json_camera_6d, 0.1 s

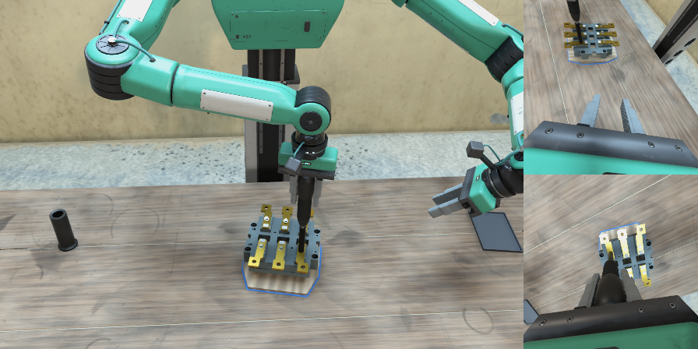R 90 50 993, 0 80 60, -98 -13 17, 35. L 373 66 1009, -62 39 68, 45 -54 71, 36. Camera 864, 0 -80 -60
{"right": {"position": [0.090, 0.050, 0.993], "rotation": [-0.213, 0.584, -0.783, -0.977, -0.130, 0.168], "gripper": 0.035}, "left": {"position": [0.373, 0.066, 1.009], "rotation": [-0.645, -0.747, -0.161, 0.450, -0.541, 0.711], "gripper": 0.036}}

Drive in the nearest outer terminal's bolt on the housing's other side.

{"right": {"position": [0.090, 0.051, 0.994], "rotation": [-0.213, 0.582, -0.785, -0.977, -0.124, 0.173], "gripper": 0.000}, "left": {"position": [0.373, 0.066, 1.009], "rotation": [-0.645, -0.747, -0.160, 0.450, -0.540, 0.711], "gripper": 0.036}}
